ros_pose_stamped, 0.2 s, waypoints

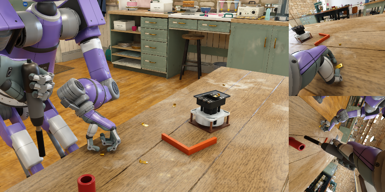R 573 -350 1047, 84 40 -38, -48 86 -15, 0, tips 65 96 79, 21 36 81, 5 32 72, -11 30 67. L 456 -110 760, 22 -30 -93, -82 -58 -1, 11, tips 18 -28 106, 18 -65 108, 7 -43 74, -10 -40 66. Base. Camera 1017 -684 1254, -54 77 -36, 82 57 0
right_pose: {position: {x: 0.5727, y: -0.3497, z: 1.0474}, orientation: {x: -0.248, y: 0.791, z: 0.080, w: 0.553}}
right_gripper: {position: 0.0000}
right_thumb: {thumb_x: 0.0646, thumb_y: 0.0963, thumb_z: 0.0788}
right_index: {index_x: 0.0211, index_y: 0.0363, index_z: 0.0806}
right_middle: {middle_x: 0.0049, middle_y: 0.0320, middle_z: 0.0725}
right_ring: {ring_x: -0.0110, ring_y: 0.0300, ring_z: 0.0666}
left_pose: {position: {x: 0.4562, y: -0.1102, z: 0.7598}, orientation: {x: 0.871, y: -0.453, z: 0.172, w: 0.083}}
left_gripper: {position: 0.0111}
left_thumb: {thumb_x: 0.0177, thumb_y: -0.0281, thumb_z: 0.1063}
left_index: {index_x: 0.0180, index_y: -0.0652, index_z: 0.1081}
left_middle: {middle_x: 0.0065, middle_y: -0.0432, middle_z: 0.0737}
left_ring: {ring_x: -0.0101, ring_y: -0.0404, ring_z: 0.0656}
base: {forward: 0.0000, left: 0.0000, turn_left: 0.000}

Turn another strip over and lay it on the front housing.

right_pose: {position: {x: 0.5721, y: -0.3492, z: 1.0476}, orientation: {x: -0.252, y: 0.792, z: 0.081, w: 0.550}}
right_thumb: {thumb_x: 0.0641, thumb_y: 0.0955, thumb_z: 0.0806}
right_index: {index_x: 0.0211, index_y: 0.0362, index_z: 0.0793}
right_middle: {middle_x: 0.0047, middle_y: 0.0331, middle_z: 0.0683}
right_ring: {ring_x: -0.0111, ring_y: 0.0311, ring_z: 0.0632}
left_pose: {position: {x: 0.4562, y: -0.1106, z: 0.7539}, orientation: {x: 0.871, y: -0.453, z: 0.172, w: 0.085}}
left_gripper: {position: 0.0112}
left_thumb: {thumb_x: 0.0176, thumb_y: -0.0279, thumb_z: 0.1063}
left_index: {index_x: 0.0180, index_y: -0.0653, index_z: 0.1080}
left_middle: {middle_x: 0.0065, middle_y: -0.0432, middle_z: 0.0738}
left_ring: {ring_x: -0.0101, ring_y: -0.0399, ring_z: 0.0651}
base: {forward: -0.0003, left: -0.0004, turn_left: 0.000}
